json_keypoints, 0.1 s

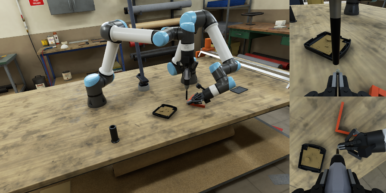R 477 144 264, 0 -1 -100, 65 76 -1, 31. L 484 167 56, -38 -80 -46, -91 42 1, 2. Camera 1444 -449 684, -85 27 -45, 34 94 -9
{"right": {"points": [477.0, 144.2, 384.0, 460.1, 123.9, 264.1, 493.4, 163.2, 263.8]}, "left": {"points": [529.7, 263.5, 111.9, 474.3, 172.2, 56.2, 494.2, 162.8, 56.0]}}

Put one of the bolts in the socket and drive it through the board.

{"right": {"points": [476.0, 144.1, 381.0, 462.2, 128.7, 260.9, 489.4, 160.2, 261.0]}, "left": {"points": [529.7, 263.7, 111.9, 475.2, 171.9, 56.3, 493.3, 163.4, 56.1]}}
